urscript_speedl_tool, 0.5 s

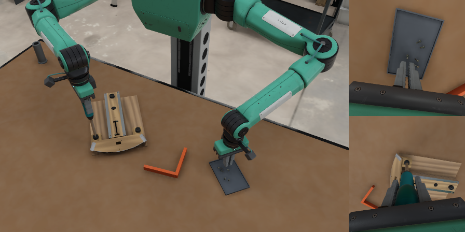R -308 813 812, 0 100 0, -53 0 85, 34. L 192 992 702, 0 100 0, -93 0 -37, 6. Base. Camera 1034, 0 73 69, 100 0 0

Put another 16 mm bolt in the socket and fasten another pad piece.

speedl(in_tool([0.002, 0.001, 0.000, 0.00, 0.00, 0.00]), a=5) # right
rq_move(252) # right
speedl(in_tool([0.000, 0.000, 0.000, 0.00, 0.00, 0.00]), a=5) # left
rq_move(236) # left
set_base([0.000, 0.000, 0.000])
